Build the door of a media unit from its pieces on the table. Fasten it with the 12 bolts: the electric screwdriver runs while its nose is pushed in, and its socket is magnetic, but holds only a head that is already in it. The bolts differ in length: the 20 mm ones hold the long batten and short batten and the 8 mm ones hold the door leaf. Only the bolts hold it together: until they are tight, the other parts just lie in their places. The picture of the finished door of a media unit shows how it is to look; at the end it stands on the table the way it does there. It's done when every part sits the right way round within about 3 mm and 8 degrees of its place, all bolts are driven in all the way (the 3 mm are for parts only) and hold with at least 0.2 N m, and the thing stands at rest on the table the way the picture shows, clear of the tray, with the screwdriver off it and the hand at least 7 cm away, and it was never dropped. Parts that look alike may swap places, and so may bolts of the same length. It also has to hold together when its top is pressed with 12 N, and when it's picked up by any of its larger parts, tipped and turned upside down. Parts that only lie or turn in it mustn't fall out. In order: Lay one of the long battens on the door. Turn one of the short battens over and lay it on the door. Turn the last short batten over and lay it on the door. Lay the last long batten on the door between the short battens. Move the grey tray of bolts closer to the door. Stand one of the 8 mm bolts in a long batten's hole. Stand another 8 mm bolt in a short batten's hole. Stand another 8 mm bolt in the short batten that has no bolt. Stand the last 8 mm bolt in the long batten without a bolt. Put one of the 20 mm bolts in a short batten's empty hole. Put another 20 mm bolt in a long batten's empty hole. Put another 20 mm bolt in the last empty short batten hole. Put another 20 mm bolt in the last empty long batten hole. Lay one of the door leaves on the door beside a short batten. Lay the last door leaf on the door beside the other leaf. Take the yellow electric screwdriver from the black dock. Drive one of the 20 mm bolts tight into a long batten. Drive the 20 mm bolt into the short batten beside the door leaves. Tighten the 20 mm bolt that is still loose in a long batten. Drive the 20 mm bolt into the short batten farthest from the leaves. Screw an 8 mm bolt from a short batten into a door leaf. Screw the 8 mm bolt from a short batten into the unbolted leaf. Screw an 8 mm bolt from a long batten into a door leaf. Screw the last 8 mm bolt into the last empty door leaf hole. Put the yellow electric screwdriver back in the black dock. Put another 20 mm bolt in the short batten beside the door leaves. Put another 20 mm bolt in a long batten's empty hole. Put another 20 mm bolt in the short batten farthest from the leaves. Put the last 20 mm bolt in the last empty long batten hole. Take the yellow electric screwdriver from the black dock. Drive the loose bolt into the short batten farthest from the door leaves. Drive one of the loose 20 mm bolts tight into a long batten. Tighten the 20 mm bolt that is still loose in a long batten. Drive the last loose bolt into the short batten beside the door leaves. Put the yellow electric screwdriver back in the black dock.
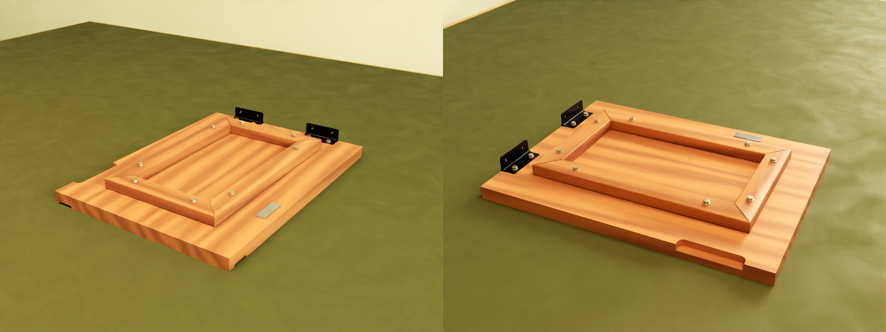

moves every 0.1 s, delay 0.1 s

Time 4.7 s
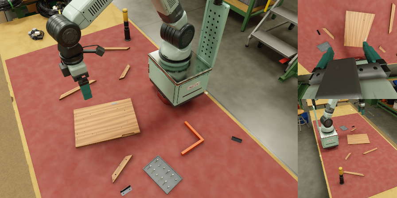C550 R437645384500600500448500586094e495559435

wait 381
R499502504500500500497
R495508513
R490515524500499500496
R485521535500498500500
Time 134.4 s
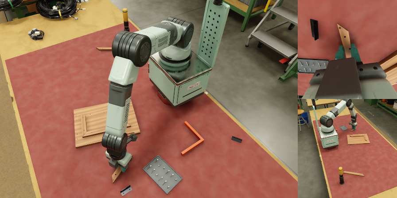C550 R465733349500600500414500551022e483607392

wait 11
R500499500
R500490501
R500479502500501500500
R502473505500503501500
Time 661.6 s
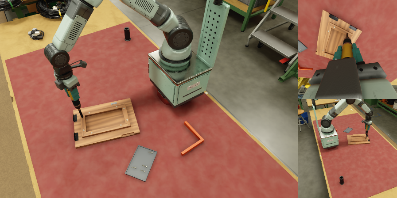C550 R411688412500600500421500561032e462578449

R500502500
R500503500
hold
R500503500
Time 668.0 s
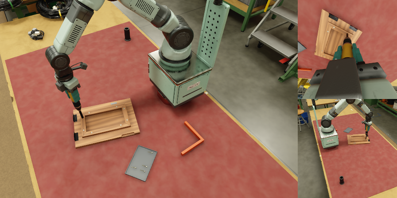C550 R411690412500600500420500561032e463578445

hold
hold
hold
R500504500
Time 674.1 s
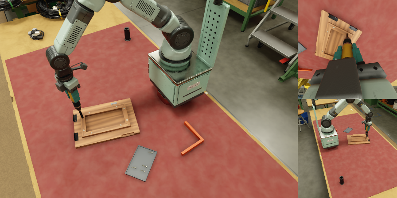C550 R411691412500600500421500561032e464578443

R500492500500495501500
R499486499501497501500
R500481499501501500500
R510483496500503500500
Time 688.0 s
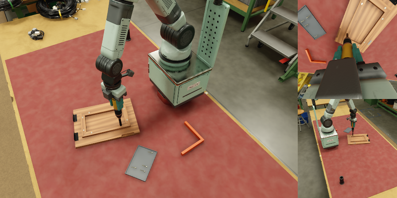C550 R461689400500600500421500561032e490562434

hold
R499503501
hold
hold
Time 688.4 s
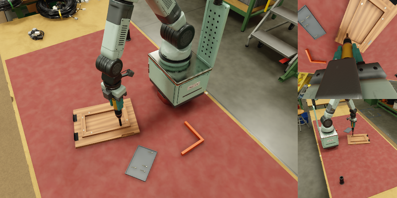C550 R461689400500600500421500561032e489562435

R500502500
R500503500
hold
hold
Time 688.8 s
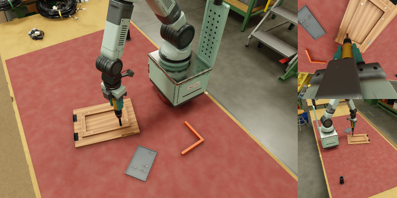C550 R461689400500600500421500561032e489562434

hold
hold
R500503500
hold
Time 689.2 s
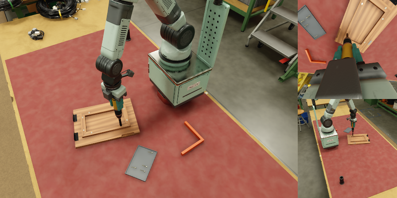C550 R461689400500600500421500561031e489562434

hold
hold
R499503500
hold
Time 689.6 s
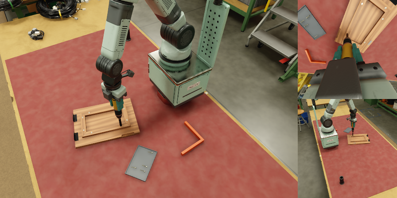C550 R461690400500600500421500561032e489563434

hold
hold
hold
R500503501
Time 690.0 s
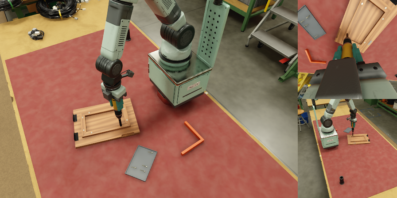C550 R461690399500600500421500561032e489563434

hold
hold
hold
hold
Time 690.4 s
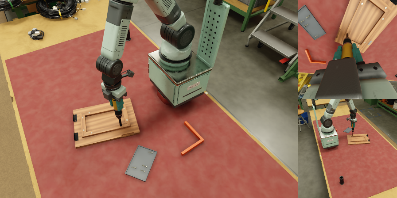C550 R461690400500600500421500561032e489563434

R499503500
hold
hold
hold
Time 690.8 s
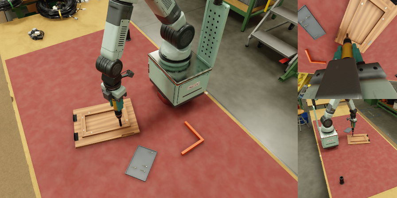C550 R461690400500600500421500561032e489563434

R500503500
hold
hold
hold
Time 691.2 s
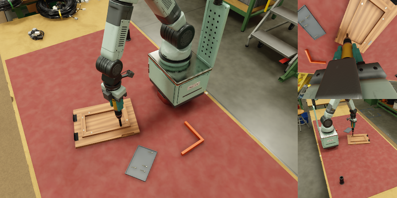C550 R461690399500600500421500561032e489563434

hold
R500503501
hold
hold
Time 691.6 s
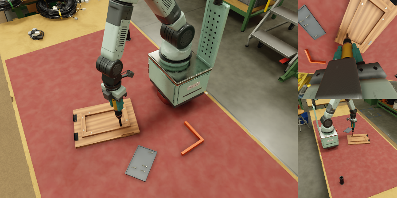C550 R461690400500600499420500560032e489563434

R499503500
hold
hold
hold
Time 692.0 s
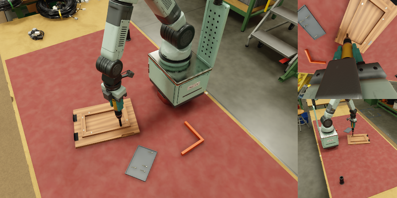C550 R461690400500600500421500561032e489563434

hold
hold
hold
hold
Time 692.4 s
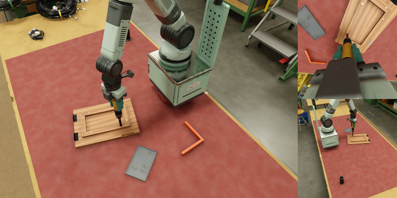C550 R461690400500600500421500561032e489563434

R500503500
hold
hold
hold
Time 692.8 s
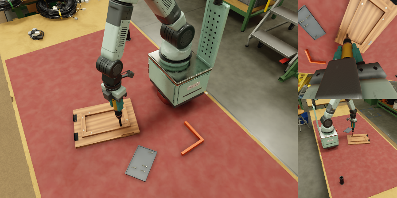C550 R461690400500600500421500561032e489563434

Re502502494
hold
hold
hold
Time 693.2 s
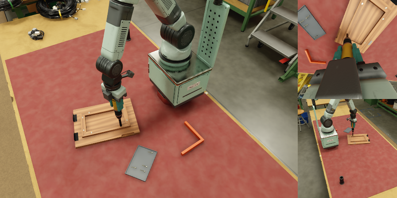C550 R461690400500600500421500561032e490563433

hold
hold
hold
hold
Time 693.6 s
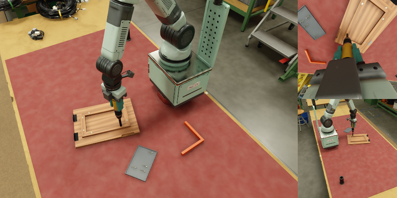C550 R461690400500600500421500561032e490563433

hold
hold
hold
hold
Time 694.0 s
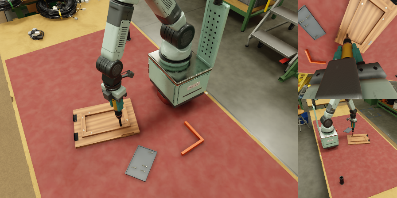C550 R461690400500600500421500561032e490563433

hold
hold
hold
hold
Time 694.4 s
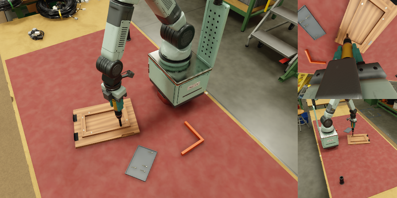C550 R461690399500600500421500561032e490563433

hold
hold
hold
hold
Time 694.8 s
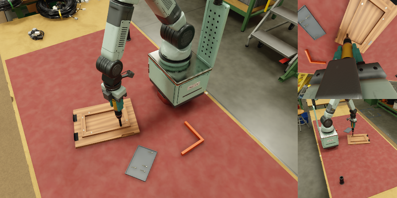C550 R461690400500600500421500561032e490563433

hold
hold
hold
hold
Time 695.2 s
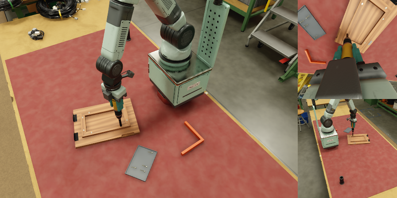C550 R461690399500600500421500561032e490563433

hold
hold
hold
hold
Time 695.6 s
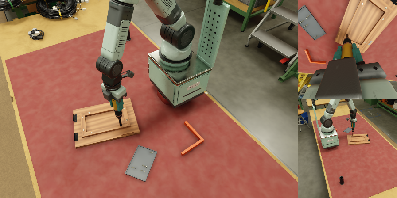C550 R461690400500600500421500561032e490563433

hold
hold
hold
hold
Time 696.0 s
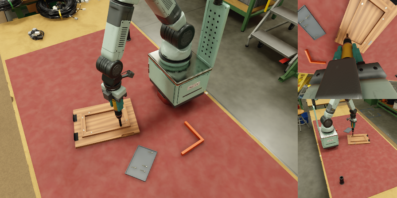C550 R461690400500600500421500561032e490563433

hold
hold
hold
hold
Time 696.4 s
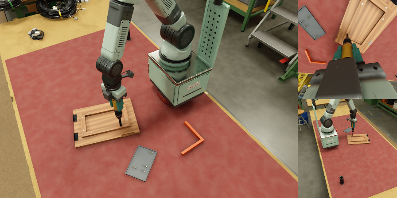C550 R461690400500600500421500561032e490563433

hold
hold
hold
hold
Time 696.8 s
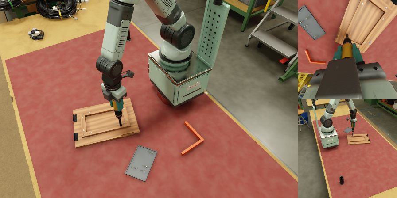C550 R461690400500600500421500561032e490563433

hold
hold
hold
hold
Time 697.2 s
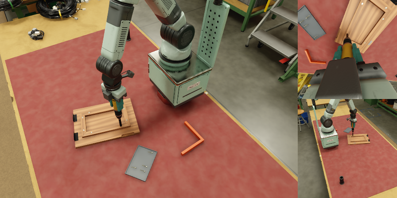C550 R461690400500600500421500561032e490563433

hold
hold
R500501500500499500500
R500496500500496500500
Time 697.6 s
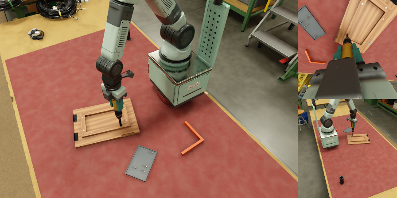C550 R461690400500600500421500561032e490563433

R500489500500495500500
R500483500500499501500
R503481501500503500500
R510487504
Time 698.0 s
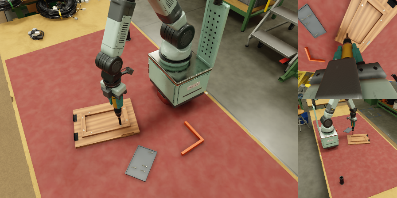C550 R461685400499600500420500559032e493560436

R517493509500502500500
R521497511
R518500511500501500500
R511504507
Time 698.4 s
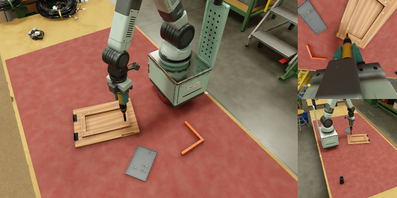C550 R469683404499600500421500561032e498557439

R504506504
R501504502
R500501500
hold
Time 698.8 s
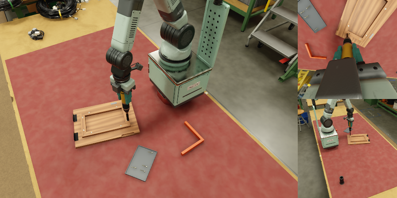C550 R470685405499600500421500561032e498557438

hold
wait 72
R497499504
R494500509
R495501509
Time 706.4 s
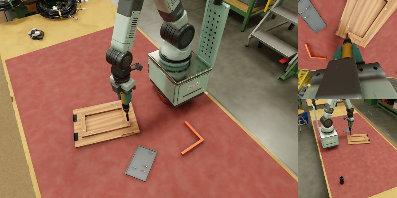C550 R469685406499600500421500561032e497557439

R498501504
R500501501
R500501500
R500501500
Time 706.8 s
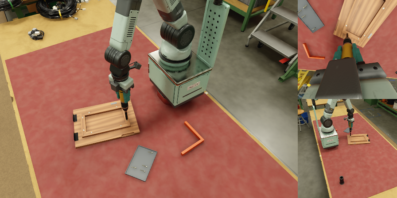C550 R468686408499600500421500561032e496558439

hold
R500501500
hold
R500501500
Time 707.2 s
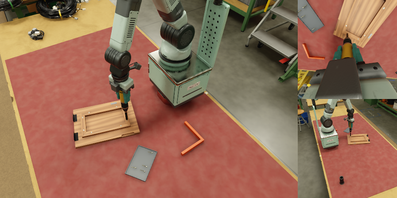C550 R468687407499600500421500561032e496558439

hold
R500500500
hold
R500500500
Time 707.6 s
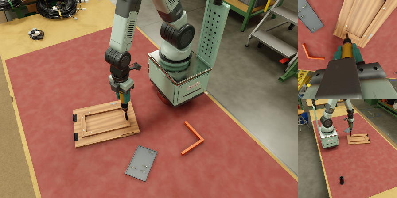C550 R468687407499600499421500561032e496558438

hold
hold
hold
hold
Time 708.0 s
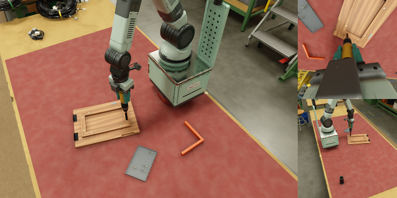C550 R468687407499600500421500561032e496558438

R500501500
R500502500
hold
R500502500
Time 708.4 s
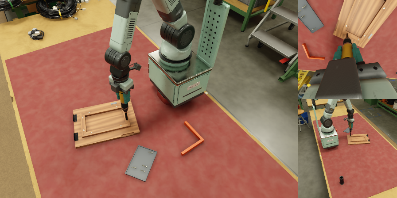C550 R468687407499600500421500561032e495558438

R500503500
hold
hold
hold
